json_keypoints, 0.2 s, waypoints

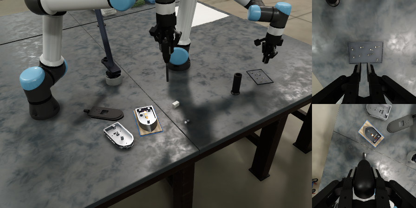R 434 114 364, 0 -1 -100, -91 -43 0, 35. L 453 737 125, -5 -9 -100, -93 36 1, 14. Camera 1306 -400 865, -70 36 -62, 49 87 -5
{"right": {"points": [433.0, 114.6, 484.3, 458.6, 125.8, 364.3, 408.4, 102.2, 364.2]}, "left": {"points": [459.0, 747.6, 244.1, 437.6, 743.3, 124.9, 469.2, 731.3, 124.4]}}

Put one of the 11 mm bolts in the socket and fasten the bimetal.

{"right": {"points": [433.0, 114.7, 485.2, 442.5, 118.2, 365.2, 424.4, 109.7, 365.2]}, "left": {"points": [455.1, 766.1, 226.7, 438.8, 771.0, 106.7, 470.4, 759.3, 106.7]}}
